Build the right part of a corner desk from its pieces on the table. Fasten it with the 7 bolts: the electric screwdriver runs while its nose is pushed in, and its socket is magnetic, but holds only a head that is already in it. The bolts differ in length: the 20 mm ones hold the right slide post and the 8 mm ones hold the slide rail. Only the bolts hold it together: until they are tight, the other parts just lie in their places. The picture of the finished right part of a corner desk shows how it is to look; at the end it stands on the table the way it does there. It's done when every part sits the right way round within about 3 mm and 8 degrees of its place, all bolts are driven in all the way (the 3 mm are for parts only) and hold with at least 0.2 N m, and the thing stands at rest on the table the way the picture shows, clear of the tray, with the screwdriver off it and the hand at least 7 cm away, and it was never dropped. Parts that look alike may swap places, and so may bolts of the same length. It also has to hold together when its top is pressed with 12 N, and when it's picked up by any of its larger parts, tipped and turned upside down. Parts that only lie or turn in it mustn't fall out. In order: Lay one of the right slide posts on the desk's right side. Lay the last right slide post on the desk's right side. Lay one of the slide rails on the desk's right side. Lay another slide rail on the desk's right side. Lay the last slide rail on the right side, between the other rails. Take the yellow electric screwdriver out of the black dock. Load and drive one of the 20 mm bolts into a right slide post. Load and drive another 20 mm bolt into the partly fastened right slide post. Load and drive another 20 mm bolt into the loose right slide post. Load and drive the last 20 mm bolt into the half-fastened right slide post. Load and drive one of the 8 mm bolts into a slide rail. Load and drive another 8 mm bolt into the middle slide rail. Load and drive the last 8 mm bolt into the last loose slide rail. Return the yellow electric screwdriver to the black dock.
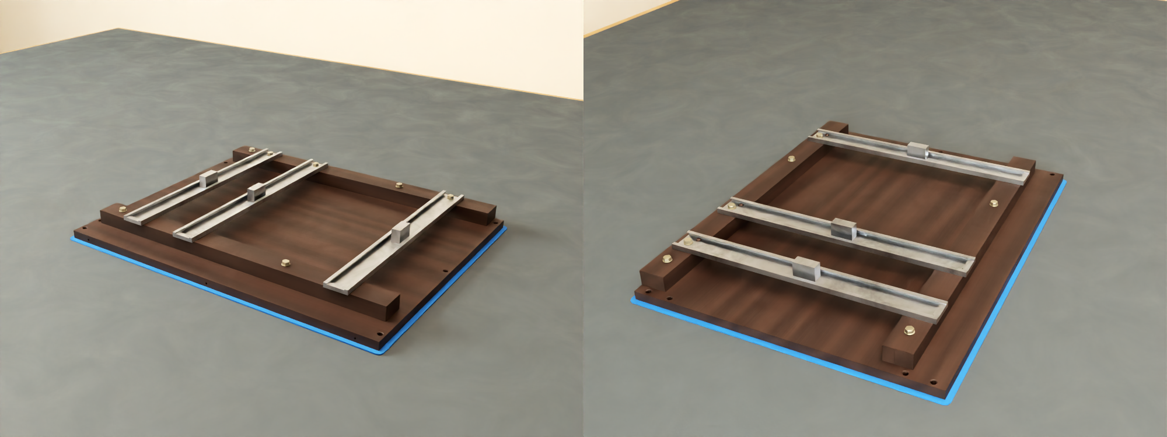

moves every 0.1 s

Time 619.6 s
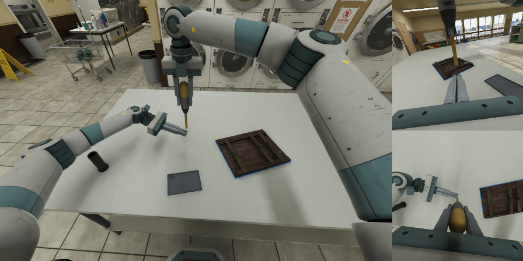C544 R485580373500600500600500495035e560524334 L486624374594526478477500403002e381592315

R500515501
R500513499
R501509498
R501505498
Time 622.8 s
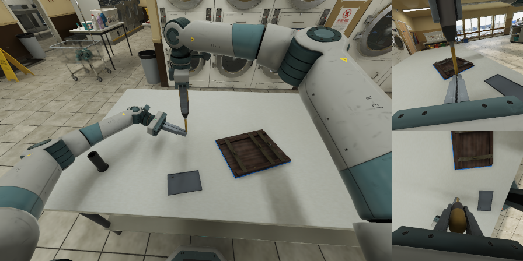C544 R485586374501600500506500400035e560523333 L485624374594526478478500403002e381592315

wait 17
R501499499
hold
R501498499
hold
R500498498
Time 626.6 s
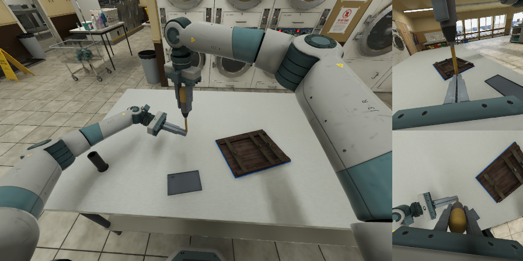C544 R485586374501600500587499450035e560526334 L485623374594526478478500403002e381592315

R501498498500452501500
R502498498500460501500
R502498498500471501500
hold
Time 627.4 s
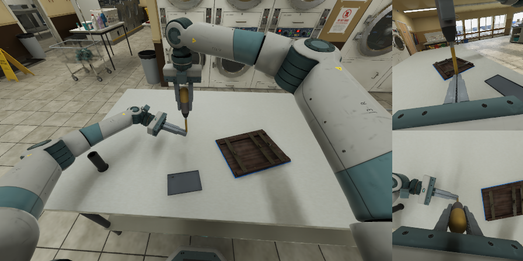C544 R485586374500600500600500495035e561528334 L486623374594526478478500403001e381592315

hold
R501497498
hold
hold
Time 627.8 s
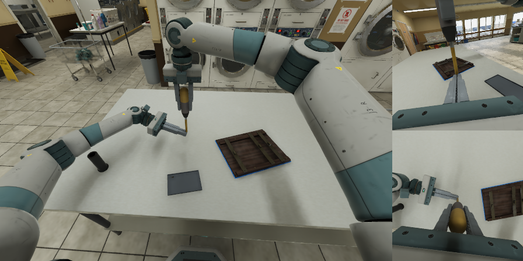C544 R485586374500600500600500495035e561528334 L486623374594526478478500403002e381592315

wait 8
R501498499
hold
R501499499
hold
R501499499
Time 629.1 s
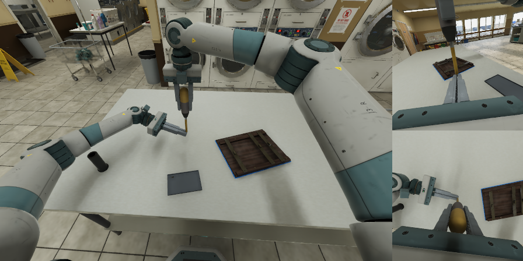C544 R485587374500600500600500495035e561528334 L486624374594526478478500403002e381592315

hold
hold
hold
hold
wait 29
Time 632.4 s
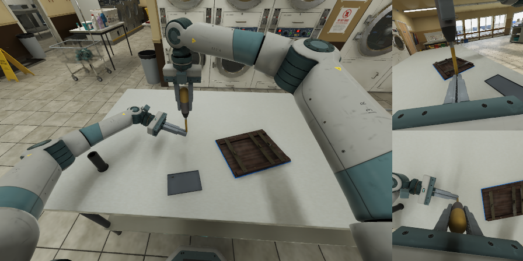C544 R485587374500600500600500495035e561528334 L486624374594526478478500403002e381592315

hold
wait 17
R501499499
hold
hold
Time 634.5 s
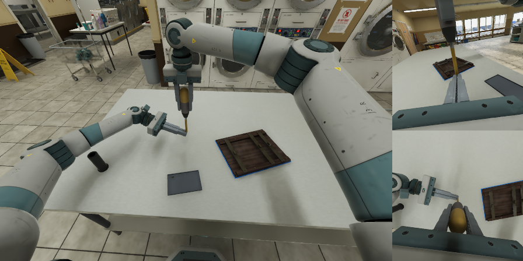C544 R485587374500600500600500495035e561528334 L486624374594526478478500403001e381592315

hold
L501499499500500500514
L501499498500500500509
hold
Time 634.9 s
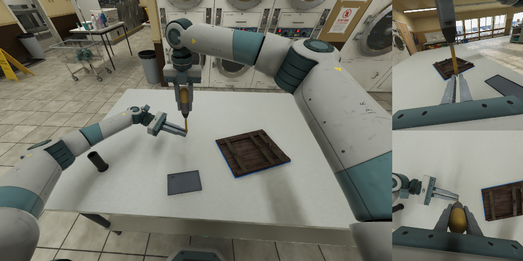C544 R485587374500600500600500495035e561528334 L486623374594526478478500403010e381592315

R501498498
hold
hold
hold
L499498500
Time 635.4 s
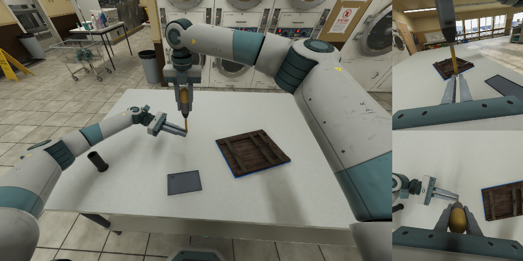C544 R485587374500600500600500495035e561528334 L486624374594526478478500403010e381592315

R501497499 L497498500
R503496498 L492497499500500502500
R506493497 L488498496500500505500
R516493494 L486501490499500511500
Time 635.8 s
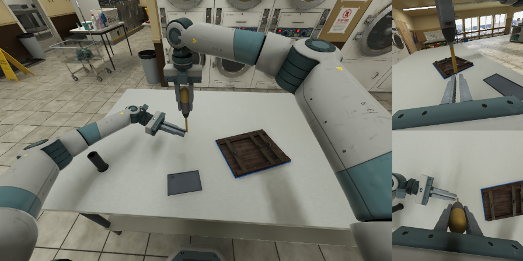C544 R486586374500600500600500495035e561528334 L483623373593528478478499403010e379591314

R527493491 L486504483497500518500
R541496486 L487508475496499525500
R553499483 L490512469495498531500
R561502481 L490514465496497535500e485451506
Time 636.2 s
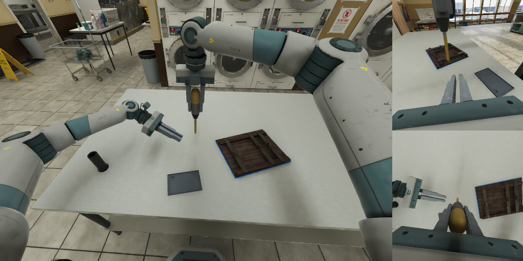C544 R499586370500600501600500495035e573528333 L479626366583551477481489403010e373582313

R565505480 L490515464496496536505
R567507480 L489514463497495537500
R568508480 L489513463498494537496
R567508481 L490512462499493537500
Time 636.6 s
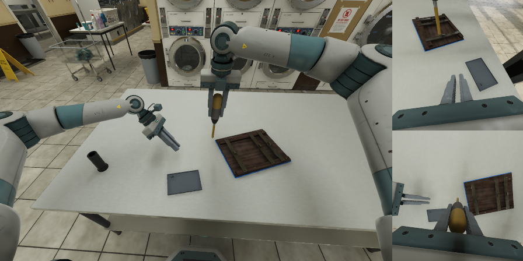C544 R519588365500600501600500495035e594529329 L476631355558579479492480402012e370565316

R567508482 L491513462500492537500e522456522
R566508483 L490513462501491536500
R566508483 L489512463502491536500
R566509482 L488510463503490536500
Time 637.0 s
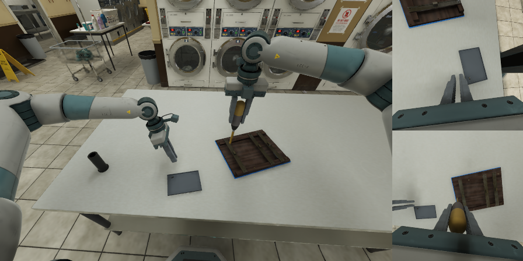C544 R540592360500600500600500495035e613533320 L472637343525595484510481402012e377553323

R567510482 L488507463505490536505e554468531
R567510480e550511461 L488507465506490534500
R566510479 L488509468506491532497
R566507479 L489512474505493526500
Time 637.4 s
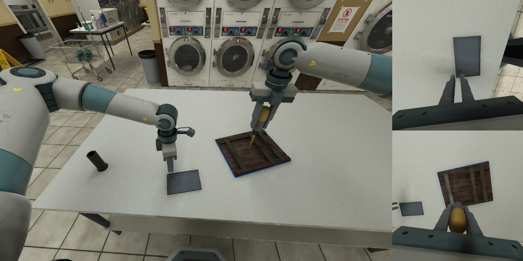C544 R561594354499600500600501495035e629536308 L468638332490599490525493403014e393542332

R565507480 L492514480504495519500
R563508482 L494514487503497512500
R558510483 L496512493
R549512485e527509465 L497508497
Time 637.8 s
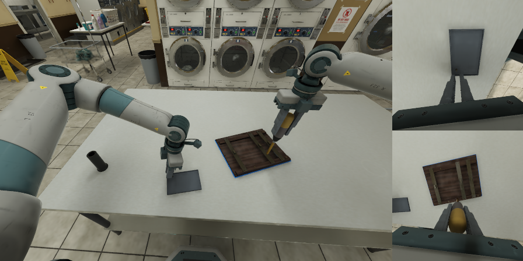C544 R581598349499600500600501495035e643539294 L467642329477597493529500404014e404543337

R538513488500500499500
R524512491
R513511495
hold
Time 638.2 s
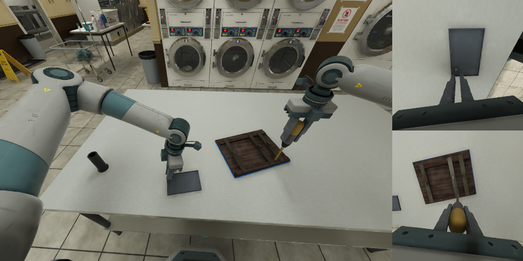C544 R589604346500600500600500495035e648543286 L466645328476597493529500404014e405545337

R501502499
R499499499
hold
hold
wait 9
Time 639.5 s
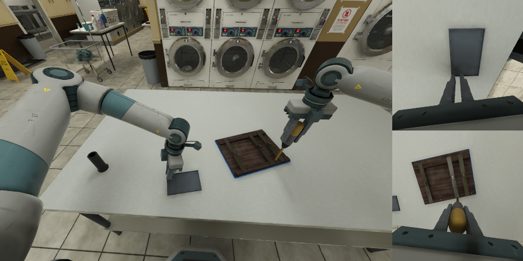C544 R590605346500600500600500495035e649544286 L466645328476597493529500404014e405545337

hold
hold
hold
hold
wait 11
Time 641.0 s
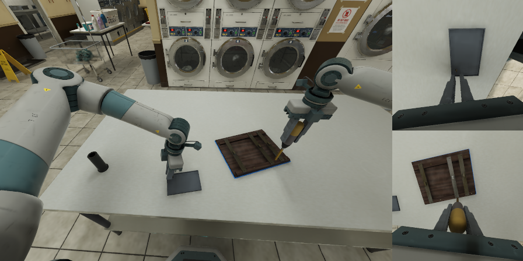C544 R590605346500600500600500495035e649544286 L466645328476597493529500404014e405545337

hold
hold
hold
hold
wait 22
